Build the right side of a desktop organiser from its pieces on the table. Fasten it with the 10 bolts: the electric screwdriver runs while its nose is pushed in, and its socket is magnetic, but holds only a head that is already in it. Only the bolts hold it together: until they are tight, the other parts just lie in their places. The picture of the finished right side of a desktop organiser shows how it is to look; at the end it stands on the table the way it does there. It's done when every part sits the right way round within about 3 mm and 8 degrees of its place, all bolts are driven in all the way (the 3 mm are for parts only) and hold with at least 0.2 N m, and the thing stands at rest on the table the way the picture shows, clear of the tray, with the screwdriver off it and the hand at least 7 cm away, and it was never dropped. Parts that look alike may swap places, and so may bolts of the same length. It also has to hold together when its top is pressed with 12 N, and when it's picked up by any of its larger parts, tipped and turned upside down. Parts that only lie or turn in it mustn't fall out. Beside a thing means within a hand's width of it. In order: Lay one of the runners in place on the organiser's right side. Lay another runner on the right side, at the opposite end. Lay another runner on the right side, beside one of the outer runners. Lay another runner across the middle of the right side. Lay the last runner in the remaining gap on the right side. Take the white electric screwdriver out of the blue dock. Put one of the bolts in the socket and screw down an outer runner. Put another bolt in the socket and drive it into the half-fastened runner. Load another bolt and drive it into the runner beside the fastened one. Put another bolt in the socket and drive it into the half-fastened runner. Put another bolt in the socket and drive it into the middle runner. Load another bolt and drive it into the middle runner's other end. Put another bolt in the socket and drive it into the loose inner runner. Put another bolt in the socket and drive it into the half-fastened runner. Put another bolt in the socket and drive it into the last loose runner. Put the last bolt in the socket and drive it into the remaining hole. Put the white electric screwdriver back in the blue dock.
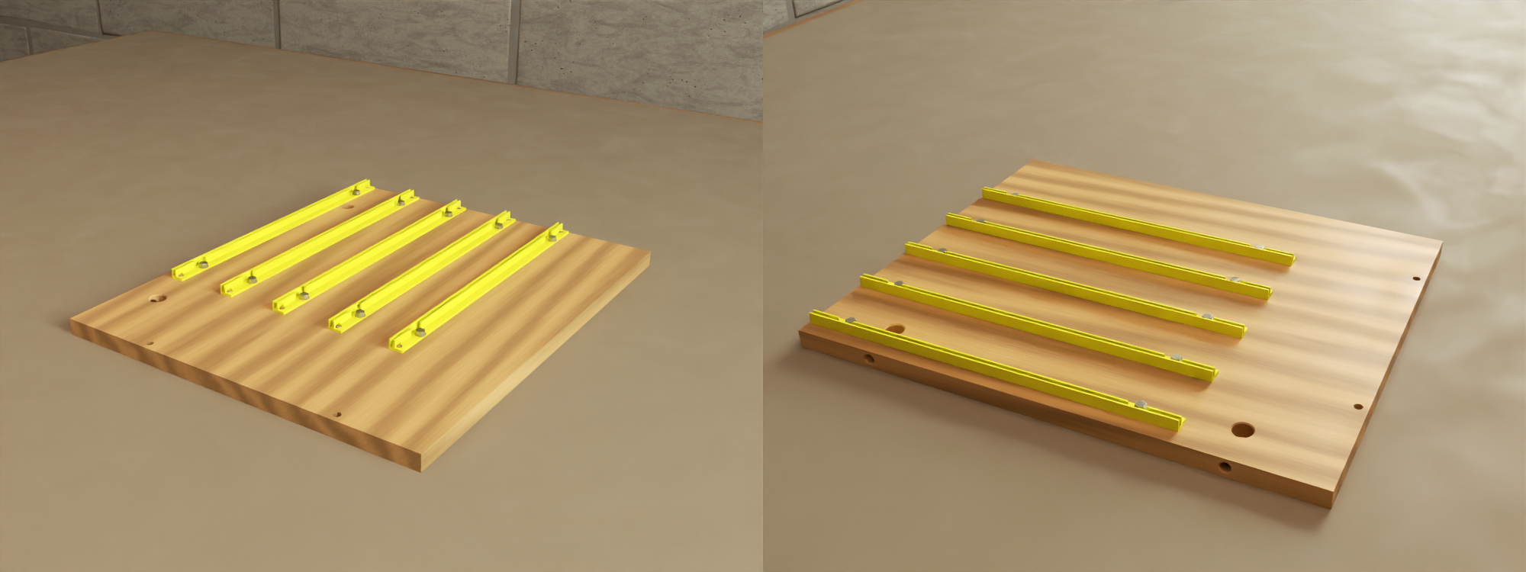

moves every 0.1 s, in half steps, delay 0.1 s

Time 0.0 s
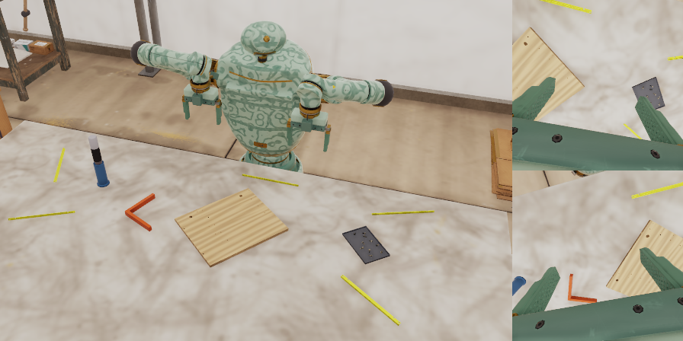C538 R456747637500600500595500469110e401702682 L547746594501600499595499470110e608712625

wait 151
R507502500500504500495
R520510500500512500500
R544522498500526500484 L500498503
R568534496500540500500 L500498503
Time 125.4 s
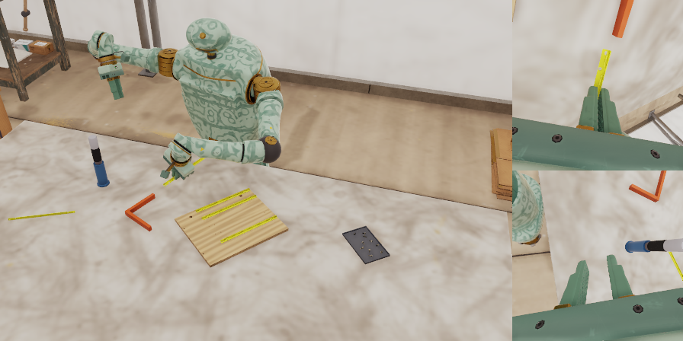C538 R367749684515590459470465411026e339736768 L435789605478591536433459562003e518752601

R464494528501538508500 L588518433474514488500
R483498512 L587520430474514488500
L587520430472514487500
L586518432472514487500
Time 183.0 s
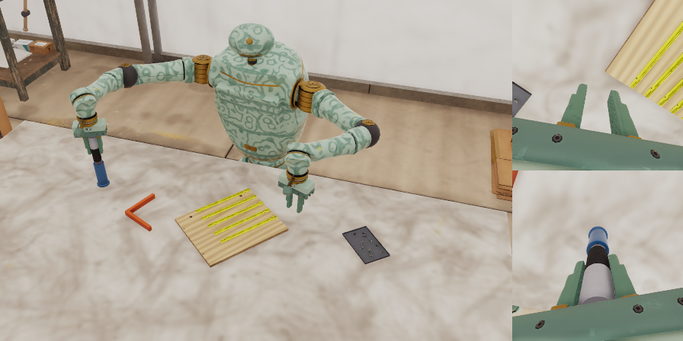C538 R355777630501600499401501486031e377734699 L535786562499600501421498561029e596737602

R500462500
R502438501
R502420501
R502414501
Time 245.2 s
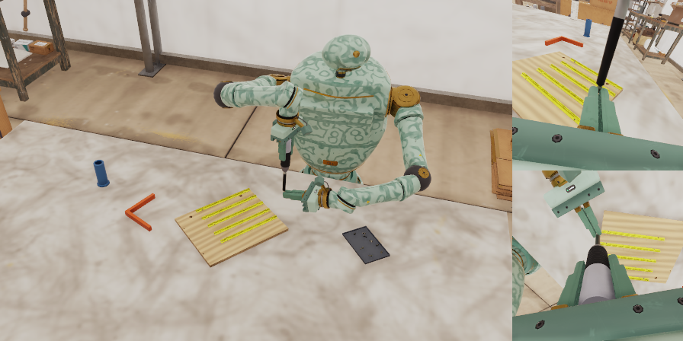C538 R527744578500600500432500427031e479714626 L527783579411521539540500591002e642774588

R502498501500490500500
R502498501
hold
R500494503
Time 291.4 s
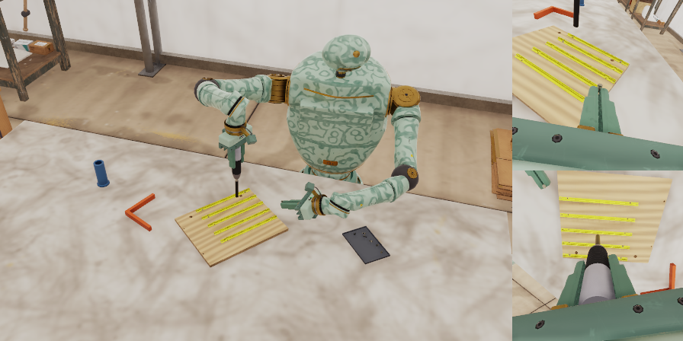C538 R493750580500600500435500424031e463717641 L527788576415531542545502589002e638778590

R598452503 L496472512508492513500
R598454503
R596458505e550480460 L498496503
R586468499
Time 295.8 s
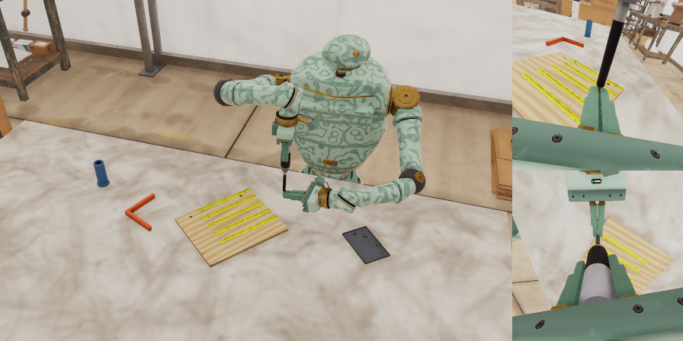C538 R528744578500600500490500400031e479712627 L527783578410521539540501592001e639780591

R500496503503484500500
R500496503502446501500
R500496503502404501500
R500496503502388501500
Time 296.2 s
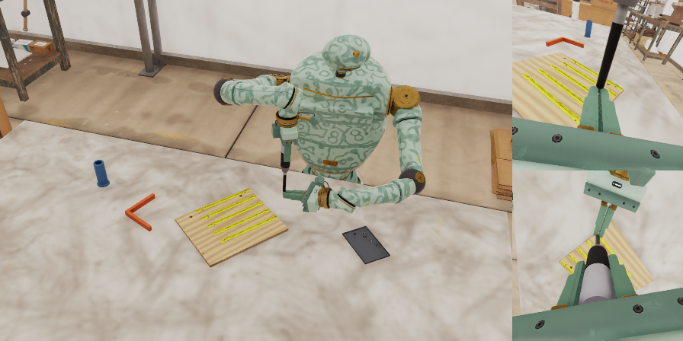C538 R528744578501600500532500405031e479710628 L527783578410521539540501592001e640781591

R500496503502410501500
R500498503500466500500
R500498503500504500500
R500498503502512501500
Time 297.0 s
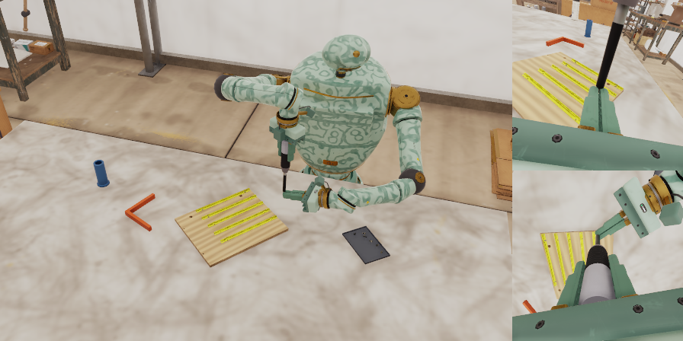C538 R528745578500600501568501427031e480708629 L527783578410521539540501592001e640781591

hold
hold
hold
hold
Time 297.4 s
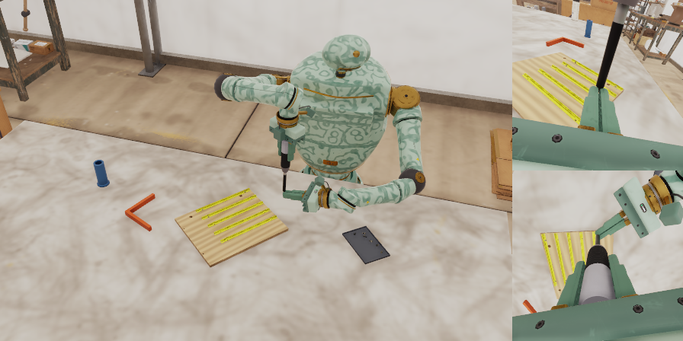C538 R528744578500600501568501427031e480708629 L527783578410521539540501592001e640780591

hold
hold
hold
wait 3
L502500501500500500515
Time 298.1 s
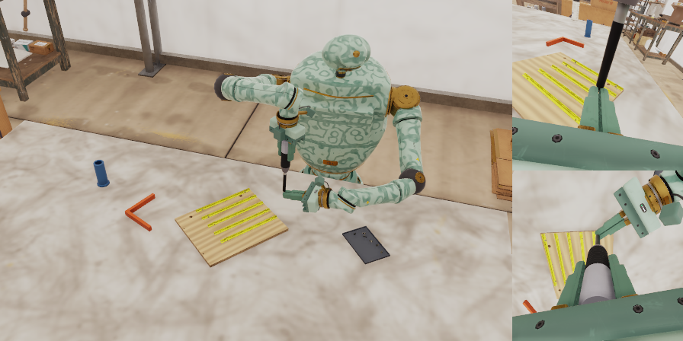C538 R528744578500600501568501427031e480708629 L527783578410521539540501592001e640781591

L502500501500500500508
hold
hold
R500498500498500499500
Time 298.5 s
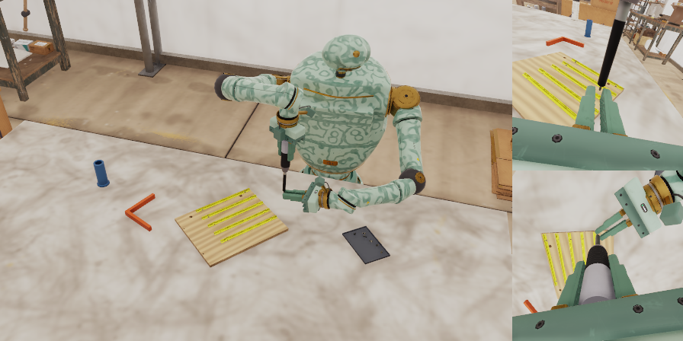C538 R528744578500600502568501427031e480708629 L528783578410521539540500592008e640781591

hold
L500498503
R500492503 L508492499
R499484504 L522486494
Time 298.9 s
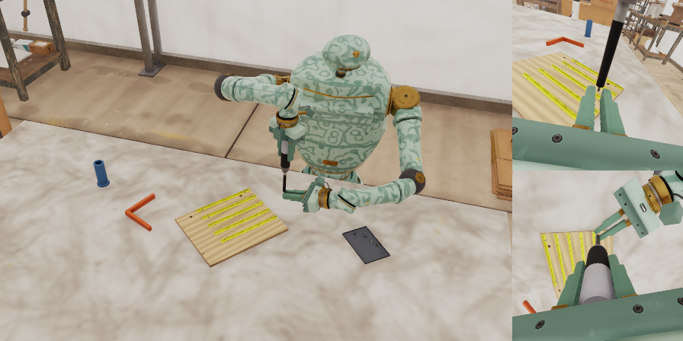C538 R527744578500600501568500427031e480708629 L527783578410521539540500592008e640781591

R492488511 L536486489484504501500
R479498522 L548490486466508502500
R458518539 L551500488443518502500
R442538554e433538542 L553512490425526504500
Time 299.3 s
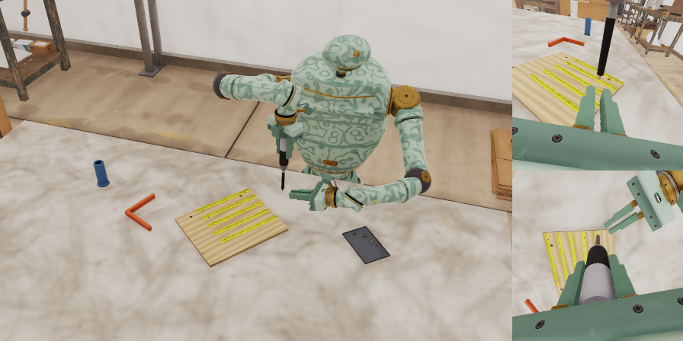C538 R524744581500600501568500427031e475709633 L536781575412526538543516589008e647778590

R432550561 L553518490415532504500e529480492
R430554563 L557520488412536504500
R434546565e437540568 L557512490414542505500
R435552566 L558522493419546502500e520490497
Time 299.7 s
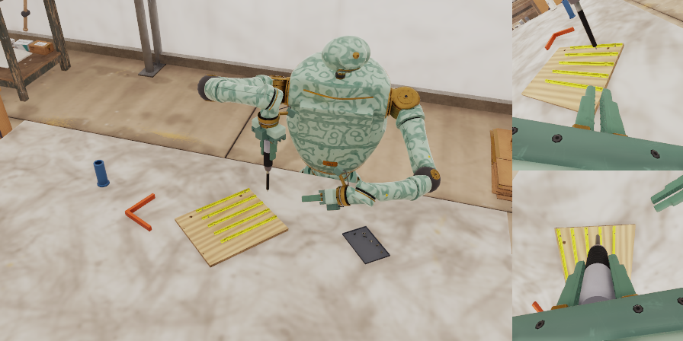C538 R512753591501600500568500427031e463715642 L545784572418544536557558558008e651775589

R441552548e454540561 L556522485422550501500
R457544540 L557510488422556501500e513474502
R477542528e481532526 L559522492426560499500
R493526510 L555512486428562499500e510480503
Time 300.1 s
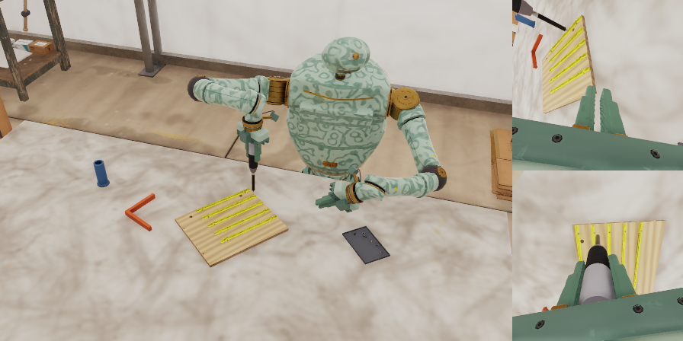C538 R500765603501600501568500427031e452725657 L559789570431565532565575486008e657773588

R500518503e498516499 L556522489434566495500
R502500501 L557510488434570495500
L559518492439572494500
L560518487443576492500
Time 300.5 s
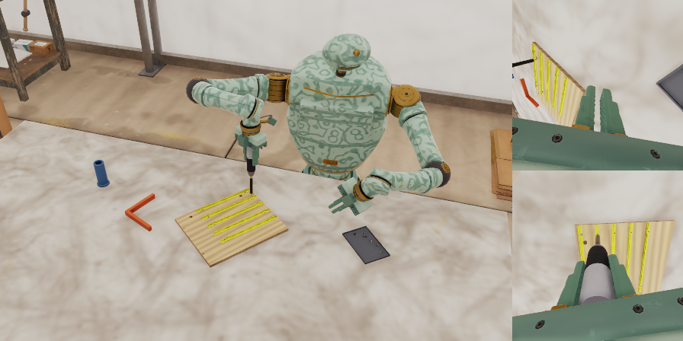C538 R499768604500600501568500427031e452727657 L569792567445579526548556433008e658770589

L558516486449578492500
L558514489453580490500e508498496
L560512490456584489500
L560514487460586487500
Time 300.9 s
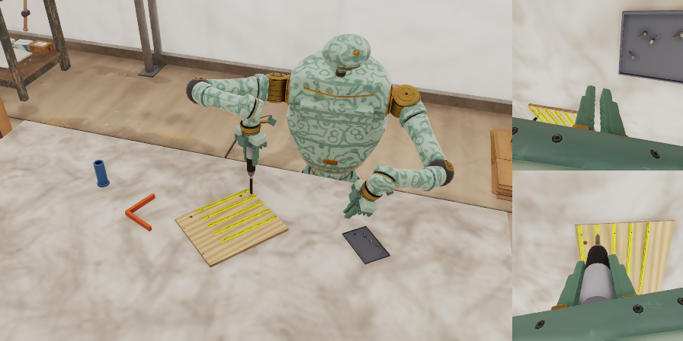C538 R499769604500600501568500427031e452727656 L583796564465592519495518402008e661770589

L554518488465576486500
L543528492474564488500
L528536496484542491500e500524510
R500498500 L512536497494518495500
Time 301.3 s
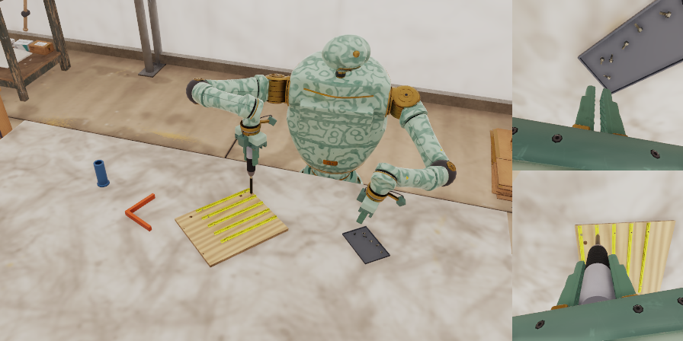C538 R499769604500600501568500427031e452727656 L593801561481597511447499415008e663772590

L504524501
hold
L500500503
hold
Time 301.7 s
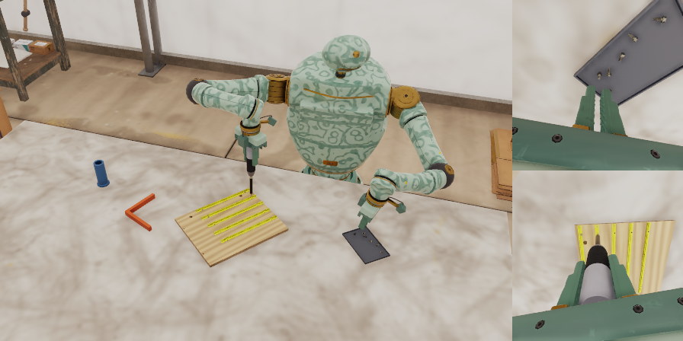C538 R499769604500600501568500427031e452727656 L594805561482598511443499418008e663774591

hold
hold
hold
hold
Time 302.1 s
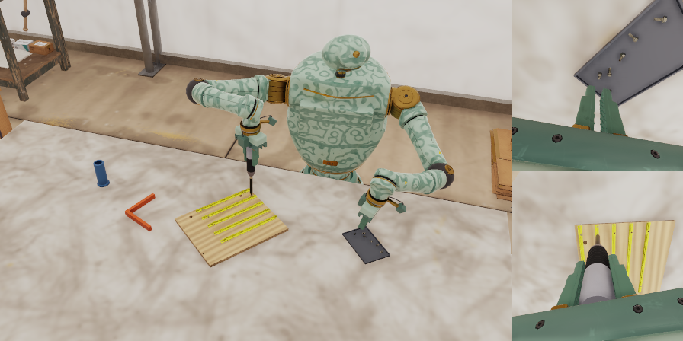C538 R499769604500600501568500427031e452727656 L594805561482598511443499418008e663774591

hold
hold
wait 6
R502498501 L500500500
R500506500 L499508502
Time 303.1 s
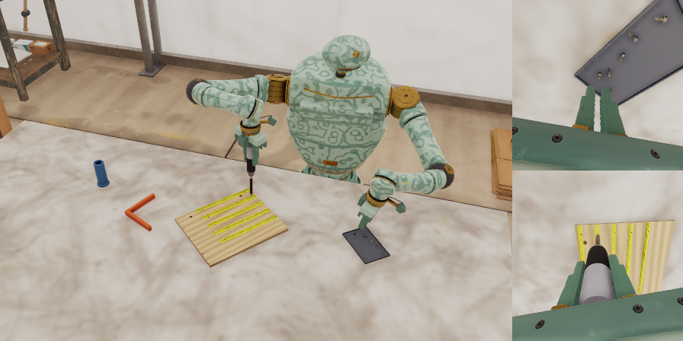C538 R499769604500600501568500427031e452727656 L594805561482598510443499418008e663774591

R500514500 L499516502
R499514502 L499524502501500498500
R500510503 L499524502
R500506503 L500520503
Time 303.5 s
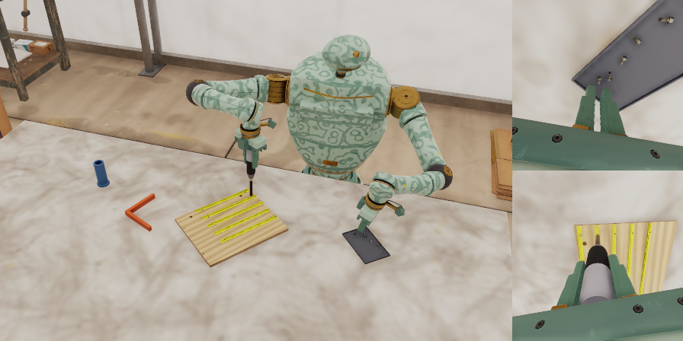C538 R499772603500600501568500427031e452729656 L594809561483598511444500417008e662776592

R502504501 L500514503
R502502501 L500510500
R502502501 L500506500
L502504501
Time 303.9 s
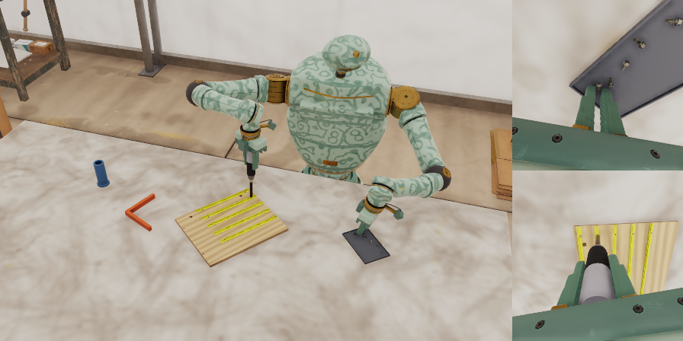C538 R499773603500600501568500427031e451729656 L594813561483598511443500418008e661778593

R499500502
hold
hold
R502498501 L502502501500500500491
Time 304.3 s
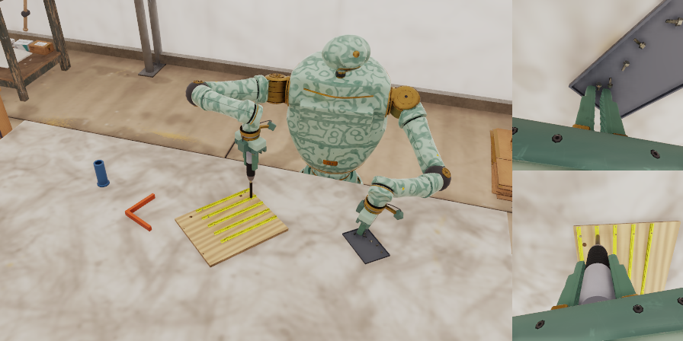C538 R499774604501600501568500427031e451730657 L594813561483598511443499418008e661778593

hold
hold
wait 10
R502498501
R502500501
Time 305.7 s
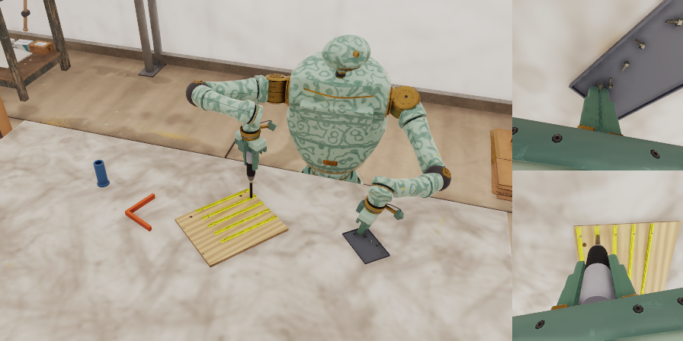C538 R499774604500600501568500427031e451730657 L594813561483598511443499418002e661778593

hold
R502500501
R503502500
hold
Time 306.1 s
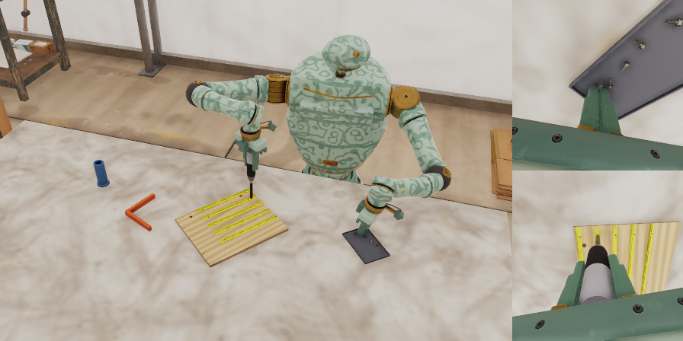C538 R499774604500600501568500427031e451730656 L594813561483598511443499418002e661778593

R500500500
hold
hold
hold
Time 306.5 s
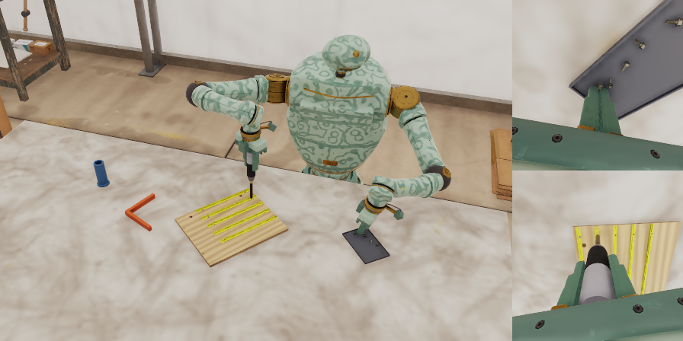C538 R499774603500600501568501427031e451730656 L594813561483598511443499418002e661778593

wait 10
L500498503
R502502501 L502484501
L500464500500498500500e500482490
R502506501 L496442499500496500500
R500508500 L486436502506486499500
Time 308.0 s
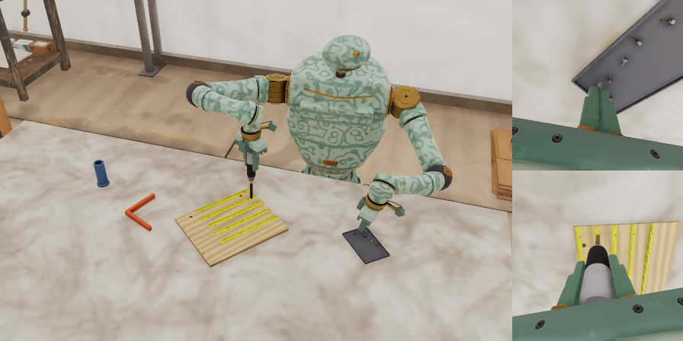C538 R500774603500600501568501427031e451730656 L594808561483598511444499417002e662777592

L468452506513464500500
R500506500 L448474509520442500500
L434490511526426499500
R499506502 L429496512530418497500e458490489
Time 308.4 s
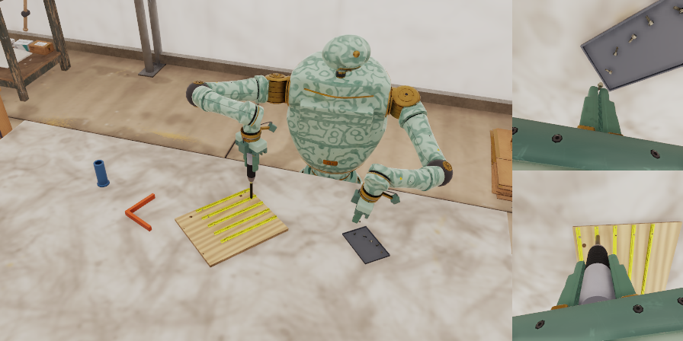C538 R500775603500600501568501427031e451730656 L586799562479597515472509404002e659768587

L426500512532414494500
R500506500 L424500511533416492500
R502508501 L424500511536416492500
L426498512537418490500
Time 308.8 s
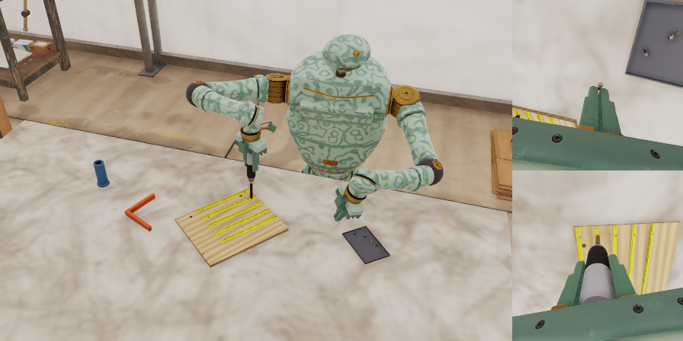C538 R500775603500600501568501427031e451730656 L569800565471593524539534414002e647764584

L426500512538418489500
L424500511540420487500e450496497
R500506500 L424500511541420486500
L424498511542420484500
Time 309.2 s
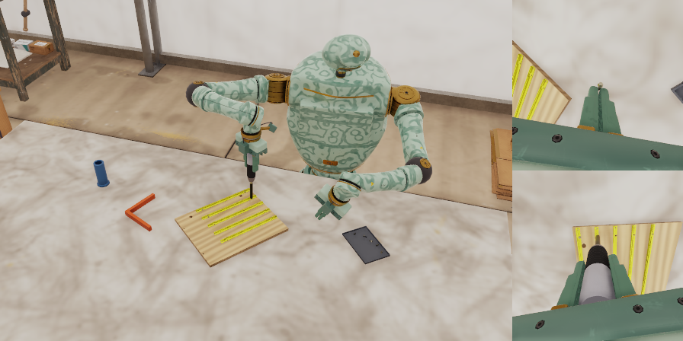C538 R500775603500600501568501427031e451731656 L553800568464588531581546463002e636762583

R500506500 L424498511545422484500
L423498512547424480500
L424500511548426479500
L426498512548428479500
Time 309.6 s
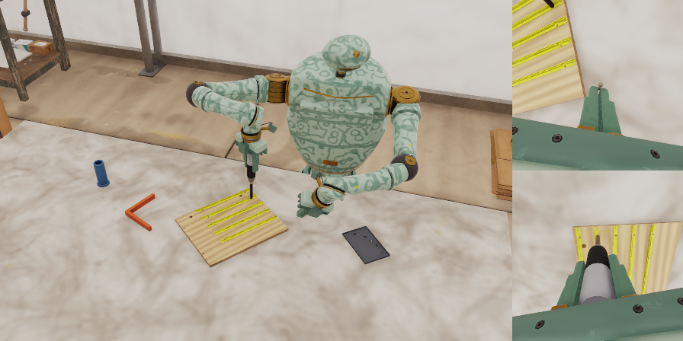C538 R500775603500600501568501427031e451731656 L537799570457582538590535526002e624759584

L426498512550428477500
R500508500 L432502511547436478500
L447514508536452482500
L466524505524468488500
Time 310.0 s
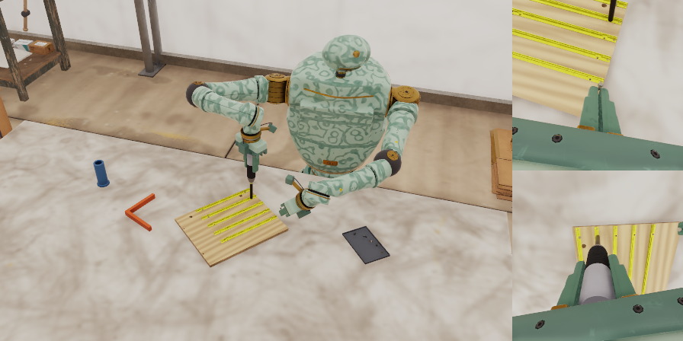C538 R500776603500600501568501427031e451731656 L525800573452576543574508567002e613757587

L486536502512484494500
R502506501 L497538500
L500532500
R500506500 L500522500
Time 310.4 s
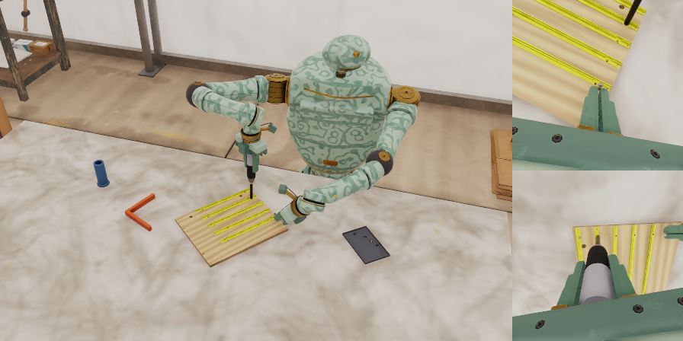C538 R500776603500600501568501427031e451731656 L522807573450575544566500575002e607761591

L500514500
L500510500
L500506500
L500506500
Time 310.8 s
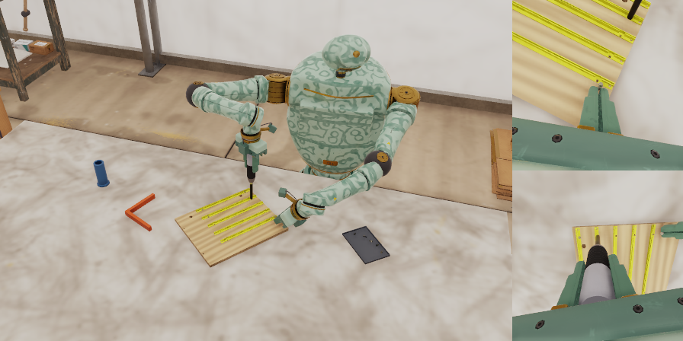C538 R500776603500600501568501427031e451731656 L522809573450575544566500575002e607761591

hold
R500506500
hold
hold
hold
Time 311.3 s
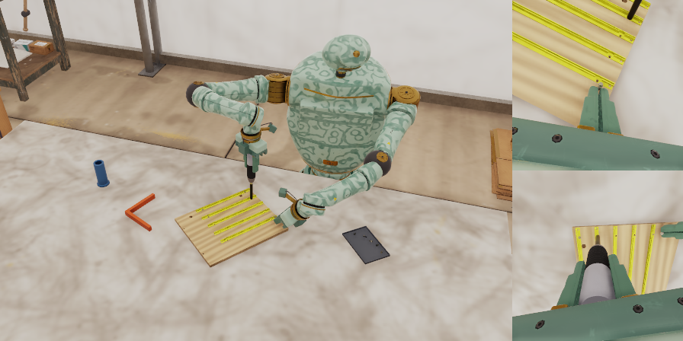C538 R500776604500600501568501427031e451731656 L522809573450574544566500575002e607761591

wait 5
R500502500
R500498500
R500496500
R500492500
R500490500
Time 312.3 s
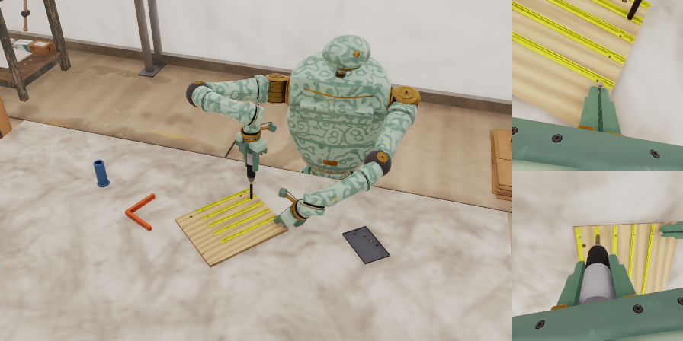C538 R500775603500600501568501427031e451730656 L522809573450574545566500575002e607761591

R500476500
R500458500
R508446493
R518436483 L502504501
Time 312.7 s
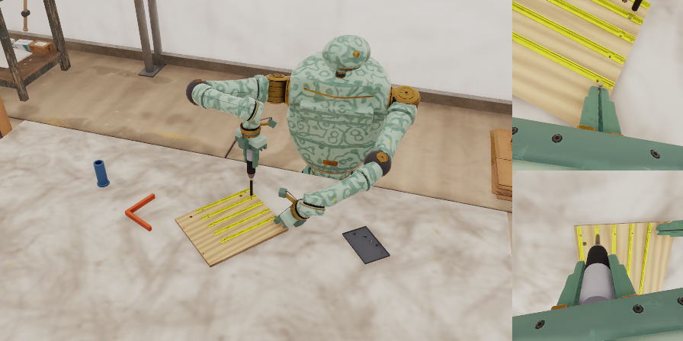C538 R500768603501600501568500427031e452727656 L522809573450574544566500575002e607761591

R531430468502498501500 L502496501
R544426455 L502480501
R554426448 L503460502501496506500
R558426446 L511446506506488515500
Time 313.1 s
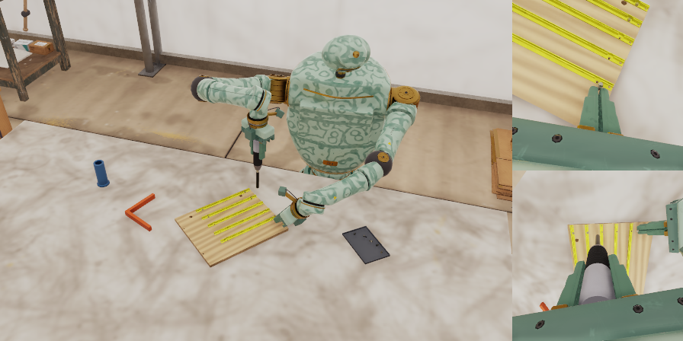C538 R507755596500600502569502428031e458720648 L521807573450575544566500575002e607761591

R558426446 L522436511515478526500
R556426445 L535426516524468538500
R554438448 L537422518527466540500
R551458456497500500500 L528428519525472536500
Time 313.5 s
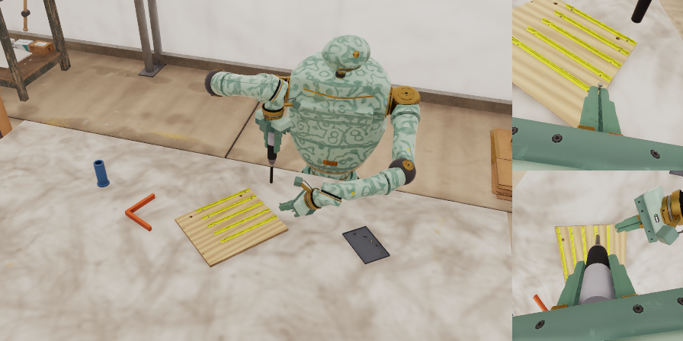C538 R520738583500600502569502428031e475706634 L527791575426554539548503588002e633767585

R541480468 L510446517518482526500
R529496482 L496468512509490514500
R518502493 L492484507
hold
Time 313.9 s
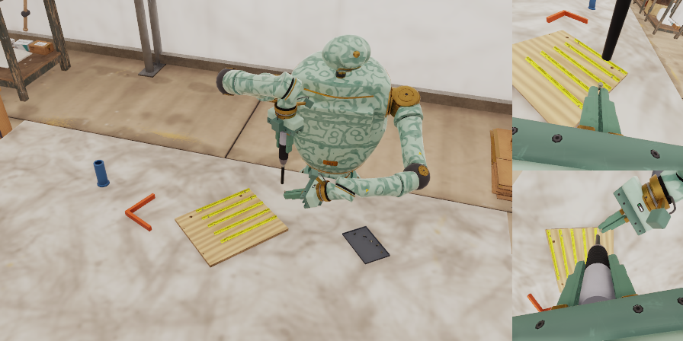C538 R526736578500600501569501427031e482704630 L528783578416541536540501592002e640771586

R502500501
hold
hold
hold
hold
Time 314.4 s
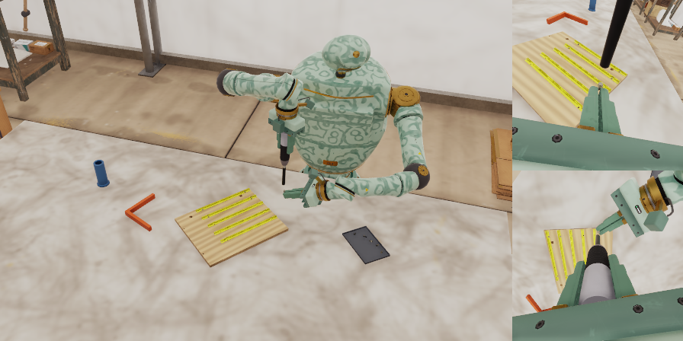C538 R527737578500600501569501428031e482704630 L528783578416541536540501592002e640771586

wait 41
R500500503
R503512502
R506524502
R506526502
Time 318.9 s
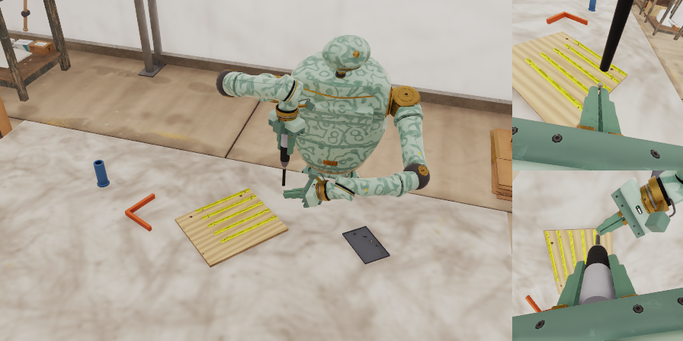C538 R527739578500600501569501427031e482705629 L528783578416541536540501592002e640771586

R503520502
R502512501
R500506503
R500502503
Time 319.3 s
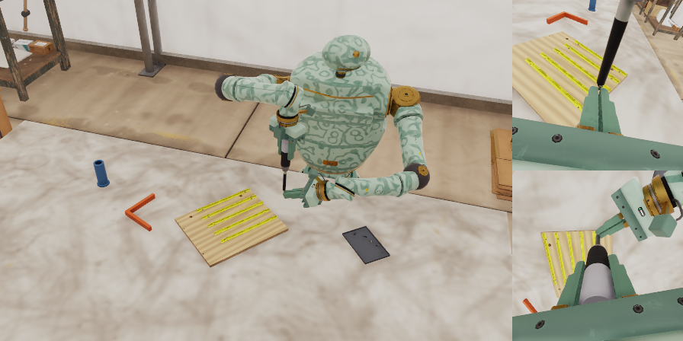C538 R528743578500600501569501428031e480708629 L528783578416541536540501592002e640771586

R500500503
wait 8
R502500501
hold
L500496503502500501500
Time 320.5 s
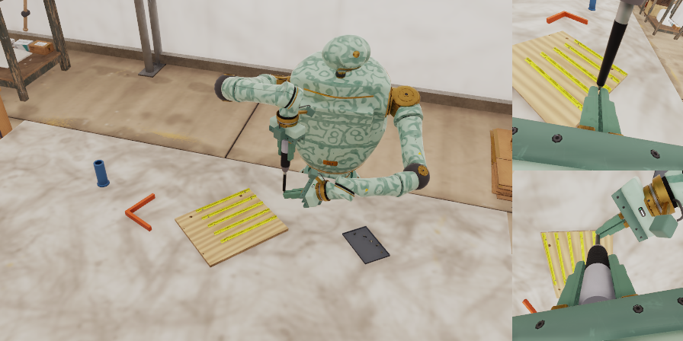C538 R528744578500600501569501428031e480709628 L528784578417542536540501592002e640771586

R505498504
hold
R503498502
hold
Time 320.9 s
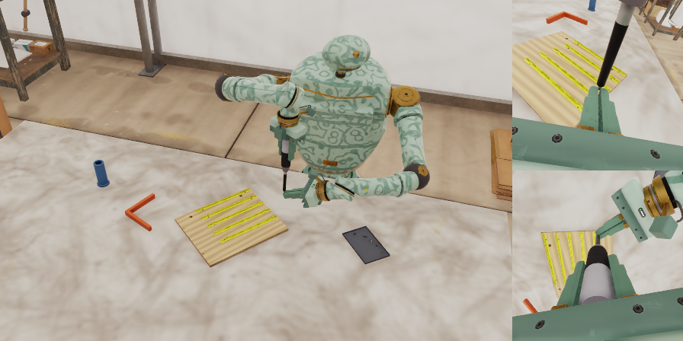C538 R528744578499600501569501428031e481708628 L528783578416541536540500592002e640771586

R499498502
R499498502500528500500
R499498502500574500500
R500500500500604500500
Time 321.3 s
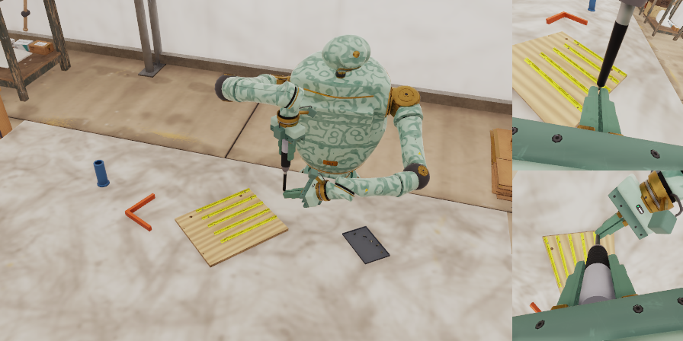C538 R528744578500600501550501413031e480709628 L528783578416541536540500592002e640771586

R500500500500614500500
R500498503500580500500
R500498503500524500500
R500496503500520500500e498510496
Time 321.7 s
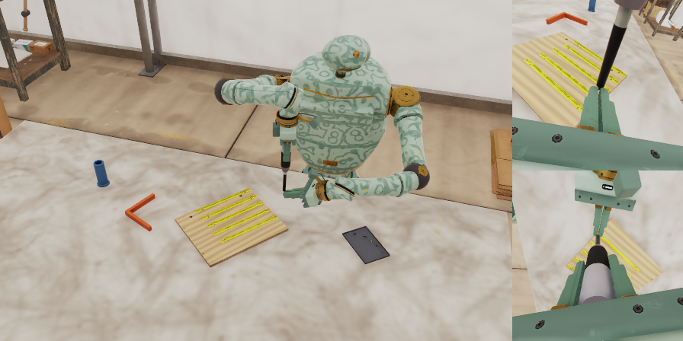C538 R528744578500600501499501400031e480711627 L528783578416541537540500592001e640771586

R500496503500564500500
R502498501500602500500
R500496503500612500500
R502498504500578500500
